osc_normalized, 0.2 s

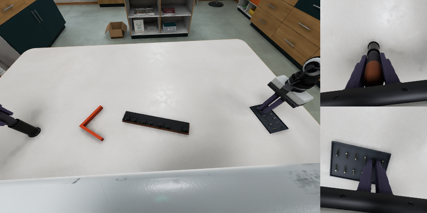R 432 -525 20, 0 0 -100, 97 26 0, 9. L 379 553 137, 0 0 -100, -100 0 0, 32. Base. Camera 141 -4 523, 56 -3 -83, -5 -100 0

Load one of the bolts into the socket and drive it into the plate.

[0.001, 0.002, -0.027, 0.000, 0.000, 0.000, 0.85, 0.000, 0.000, 0.000, 0.000, 0.000, 0.000, 0.65, 0.000, 0.000, 0.000]
